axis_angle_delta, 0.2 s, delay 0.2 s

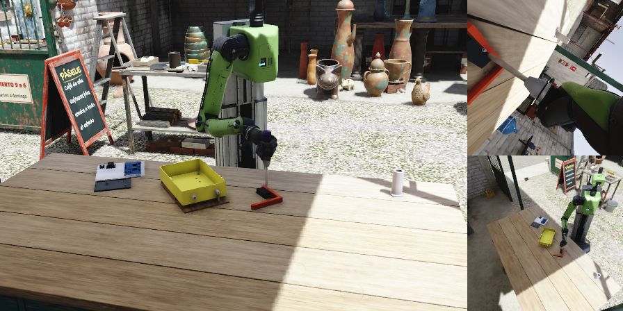R 573 -306 947, 77 -63 -11, 62 77 -12, 0, tips 36 63 103, 19 35 71, 5 34 71, -9 30 66. Base. Camera 1937 -1207 1590, -81 46 -37, 50 86 -3

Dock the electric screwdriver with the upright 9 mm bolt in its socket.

position: -0.5 0.1 -0.2; rotation: 0.59 0.38 0.71 0.7; thumb: -0.2 0.2 -0.1; index: 0.2 1.0 -1.3; middle: 0.0 1.0 -1.7; ring: -0.1 1.3 -1.2
base: 0.0 0.0 0.0
